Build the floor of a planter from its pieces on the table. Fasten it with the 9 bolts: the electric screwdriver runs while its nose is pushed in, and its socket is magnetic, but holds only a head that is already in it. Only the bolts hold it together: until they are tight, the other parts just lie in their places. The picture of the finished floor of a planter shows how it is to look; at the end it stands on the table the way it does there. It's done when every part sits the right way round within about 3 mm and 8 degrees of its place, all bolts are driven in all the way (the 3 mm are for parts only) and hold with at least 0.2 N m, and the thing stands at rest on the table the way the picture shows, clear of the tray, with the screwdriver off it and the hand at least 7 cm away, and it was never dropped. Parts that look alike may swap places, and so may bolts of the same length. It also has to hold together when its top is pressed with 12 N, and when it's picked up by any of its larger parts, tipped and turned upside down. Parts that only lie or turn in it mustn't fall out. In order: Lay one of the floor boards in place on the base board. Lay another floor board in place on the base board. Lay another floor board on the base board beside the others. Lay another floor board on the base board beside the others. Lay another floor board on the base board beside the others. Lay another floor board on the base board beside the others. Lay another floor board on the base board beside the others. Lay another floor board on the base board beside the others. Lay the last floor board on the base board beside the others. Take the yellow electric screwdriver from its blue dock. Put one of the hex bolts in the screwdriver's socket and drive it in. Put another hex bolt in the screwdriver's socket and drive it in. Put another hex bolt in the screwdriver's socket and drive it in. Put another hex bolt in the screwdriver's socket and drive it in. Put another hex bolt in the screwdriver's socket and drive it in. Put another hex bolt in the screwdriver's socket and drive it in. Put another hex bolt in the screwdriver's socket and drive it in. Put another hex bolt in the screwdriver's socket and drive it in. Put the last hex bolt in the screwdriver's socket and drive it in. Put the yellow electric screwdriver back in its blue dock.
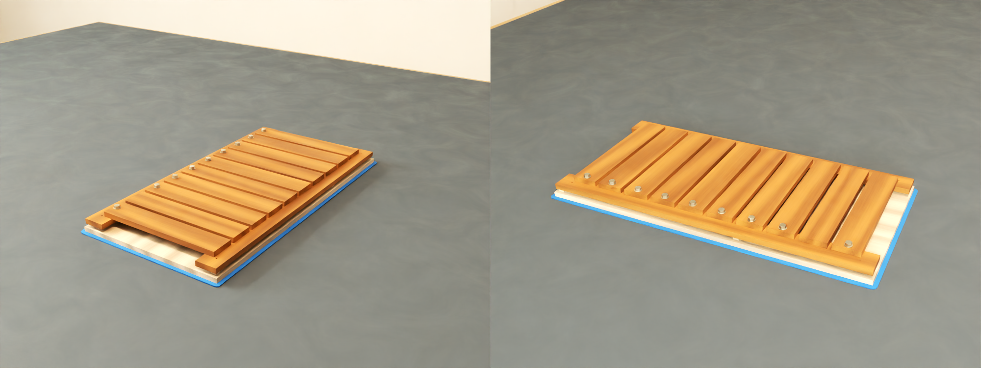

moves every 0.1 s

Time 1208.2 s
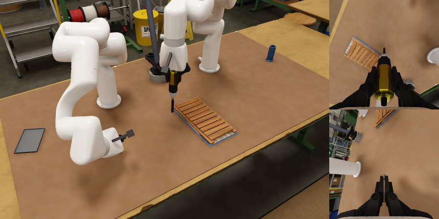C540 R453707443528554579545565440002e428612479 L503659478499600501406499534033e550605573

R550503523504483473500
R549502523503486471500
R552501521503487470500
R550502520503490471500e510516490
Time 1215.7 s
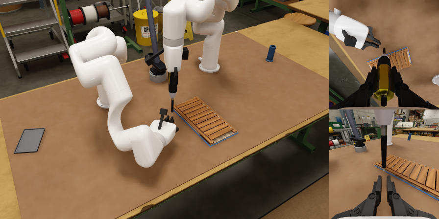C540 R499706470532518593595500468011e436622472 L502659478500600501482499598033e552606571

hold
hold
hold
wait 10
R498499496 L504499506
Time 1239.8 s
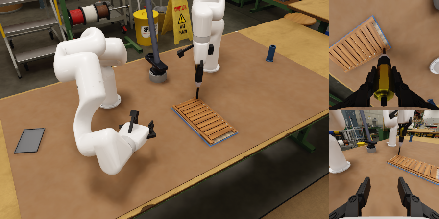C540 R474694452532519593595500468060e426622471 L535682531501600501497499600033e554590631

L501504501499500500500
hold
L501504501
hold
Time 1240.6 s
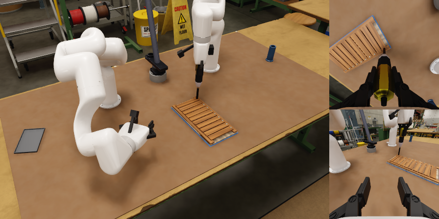C540 R474694452532519593595500468060e426622471 L535682531500600501497499600033e554590631

hold
L500505500
hold
L501505501
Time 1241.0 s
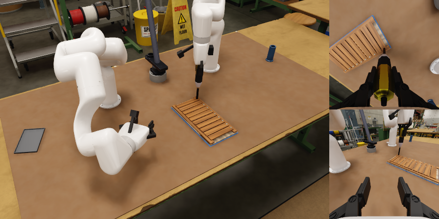C540 R474694452532519593595500468060e426622471 L535682531501600501497499600033e554590631

hold
hold
hold
hold
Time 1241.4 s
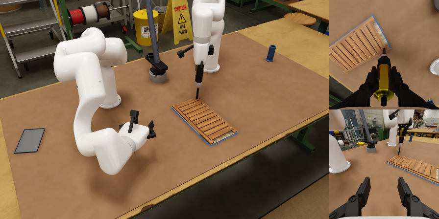C540 R474694452532519593595500468060e426622471 L535682531501600501497499600033e554590631

hold
hold
hold
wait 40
L500503501
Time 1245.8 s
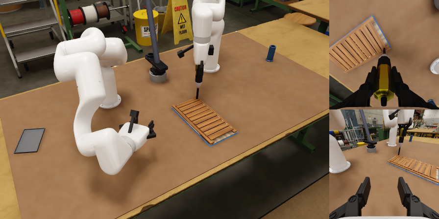C540 R474694452532519593595500468060e426622471 L535682531501600501497499600033e554590631

L500500501
L500496501
L501494501
L501485500
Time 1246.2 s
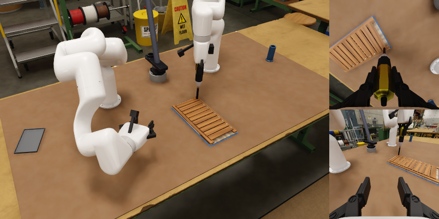C540 R474694452532519593595500468060e426622471 L535681532500600500497500600033e554590632

L500467498
L502454498500498499500
L509451503501493500500e494504512
L521454506501484500500
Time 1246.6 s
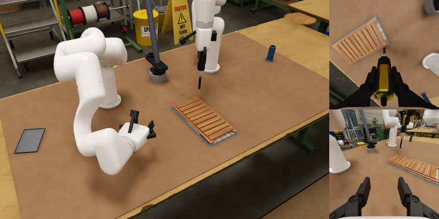C540 R474694452532519593595500468060e426622471 L538663532500600500490500600033e553591637

L535464508500472500500
L547480509500462499500
L553491508500458500500
L555496508500456499500
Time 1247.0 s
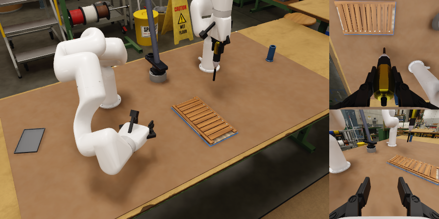C540 R474694452532519593595500468060e426622471 L558656536500600500440500580033e548593642

L552499509500457499500
L552497509499456499500
L555498508499455500500
L556498509499456500500
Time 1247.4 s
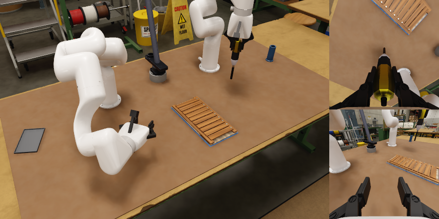C540 R474694452532519593595500468060e426622471 L580656540500600500404500527033e544594640

L556498510500456499500
L557498511500455499500
L554498513500455499500e496496481
L552496515499454499500
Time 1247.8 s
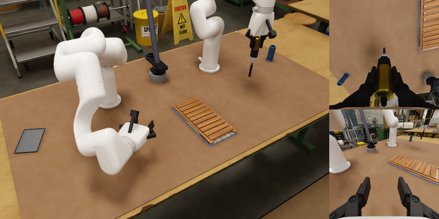C540 R474694452532519593595500468060e426622471 L604655545501600500408501461033e542592633

L551497517499452499500
L551499521499451499500
L548498525499449499500
L545497529499448499500
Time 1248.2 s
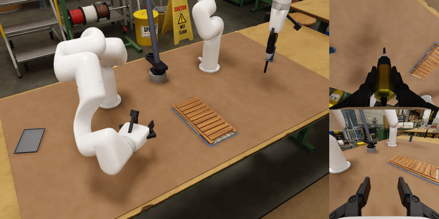C540 R474694452532519593595500468060e426622471 L625655555501600499458500409033e543591627

L542497531500448500500
L538498534500449500500
L535499540500447500500
L529497544499448499500
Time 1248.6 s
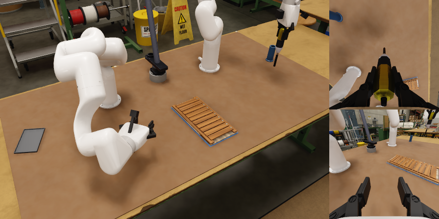C540 R474694452532519593595500468060e426622471 L639654568501600500522499403033e545590622

L525497548499448499500
L520496549500449499500
L517497551500449500500e495501490
L515498551499450500500
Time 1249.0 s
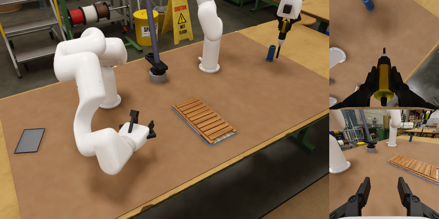C540 R474694452532519593595500468060e426622471 L648654592501600499588498453033e544590619

L515498553499451500500
L515497553500451500500
L514497553500451500500
L512497551500452500500
